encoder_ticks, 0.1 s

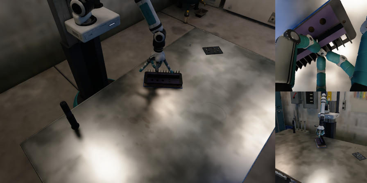R joints -22 44 105 -13 31 -98, 557 171 114, 6 -10 -99, -65 75 -12, 18, tips 0 -16 133, 107 -35 134, 10 15 133, -10 14 132, -104 -34 137. Torso joints 755. Base. Camera 1119 -577 973, -46 46 -76, 72 70 -1
1796,2547,3239,1899,2397,935,18,0,-16,133,107,-35,134,10,15,133,-10,14,132,-104,-34,137,755,0,0,2048

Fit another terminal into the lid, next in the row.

1717,2559,3251,1723,2397,1182,3,0,-13,131,108,-35,134,8,12,130,-7,12,130,-107,-35,134,755,0,0,2048
